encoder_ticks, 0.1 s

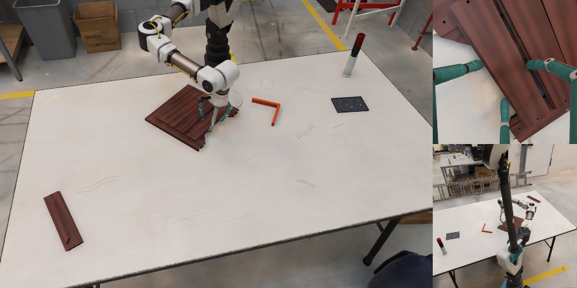R joints 102 75 -94 80 -91 100 55, 498 -515 785, -22 -4 -97, -63 77 11, 79, tips 0 -46 200, 40 23 200, -40 23 200. Torso joints 204. Base. Camera 1225 -1190 1783, -47 46 -76, 69 73 1
3211,2900,981,2961,1015,3188,2676,79,0,-46,200,40,23,200,-40,23,200,204,0,0,2048

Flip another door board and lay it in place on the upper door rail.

3210,2911,982,2977,1015,3188,2680,80,0,-46,200,40,23,200,-40,23,200,204,0,0,2048
